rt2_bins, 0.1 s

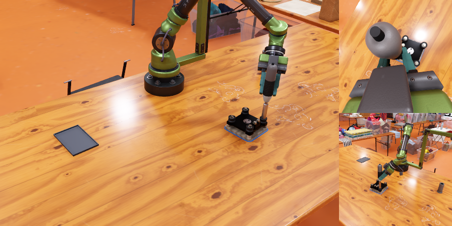R 454 113 153, 40 -51 -76, -79 -62 0, 33. Camera 1199 -852 815, -68 50 -54, 59 81 1

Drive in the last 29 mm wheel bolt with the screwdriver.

0 128 128 127 128 128 128 255
